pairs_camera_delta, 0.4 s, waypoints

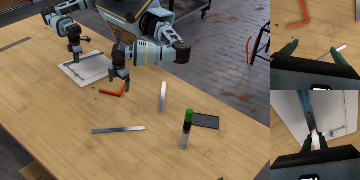R -364 -186 2087, -3 77 64, 52 56 -64, 24. L -86 -28 1791, -3 77 64, 73 46 -51, 110. Base. Camera 2036, 3 -77 -64

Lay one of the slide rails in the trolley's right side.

R: position x=+26 y=+28 z=+6 rotation rx=+0.1 ry=-6.5 rz=-5.8 grip=-24 | L: position x=+0 y=+0 z=+0 rotation rx=-0.1 ry=+0.1 rz=+0.0 | base forward=+0 left=+0 turn_left=+0.0
